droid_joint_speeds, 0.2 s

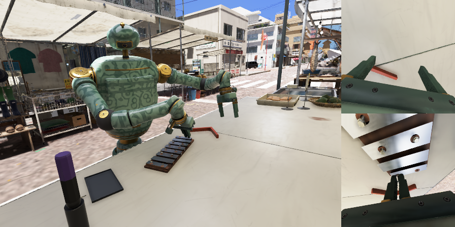R joints 69 -2 -67 76 102 -94 -20, 455 154 39, -22 50 -84, -91 -42 -1, 6. L joints 49 67 -29 109 107 -114 -34, 504 412 103, 21 0 -98, 96 -18 20, 105. Torso joints 224. Base. Camera 1112 -370 374, -81 53 -25, 56 83 -5

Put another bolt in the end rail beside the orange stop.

[-0.02, -0.01, 0.00, -0.05, -0.03, 0.02, -0.05, 1.00, 0.00, 0.00, 0.00, 0.00, 0.00, 0.00, 0.00, 0.05, 0.000, 0.000, 0.000, 0.00]
